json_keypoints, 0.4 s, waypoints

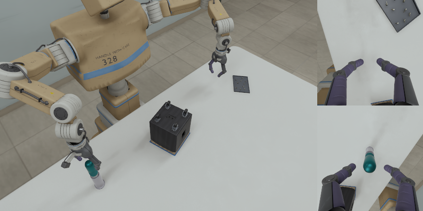R 409 -405 214, -1 0 -100, -93 -36 1, 69, tips 0 -44 146, 0 42 146. L 363 466 121, 0 0 -100, 100 0 0, 31, tips 0 24 146, 0 -24 146. Base. Camera 910 -470 1038, -49 43 -76, 67 74 -2
{"right": {"points": [410.2, -405.0, 333.6, 450.8, -388.9, 213.2, 367.5, -420.9, 213.9], "thumb": [0.0, -43.6, 146.0], "index": [0.0, 42.3, 146.3]}, "left": {"points": [362.2, 465.7, 241.3, 388.2, 466.0, 121.4, 337.1, 465.8, 121.2], "thumb": [0.0, 24.0, 145.9], "index": [0.0, -23.7, 146.3]}, "base": [0.0, 0.0, 0.000]}

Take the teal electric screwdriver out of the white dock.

{"right": {"points": [409.5, -406.4, 278.2, 427.7, -398.9, 158.1, 390.4, -413.2, 158.2], "thumb": [0.0, -19.0, 141.4], "index": [0.0, 8.7, 138.7]}, "left": {"points": [362.2, 465.9, 241.4, 388.2, 466.0, 121.4, 337.0, 465.7, 121.3], "thumb": [0.0, 23.9, 145.9], "index": [0.0, -23.8, 146.3]}, "base": [-0.1, -0.2, 0.000]}
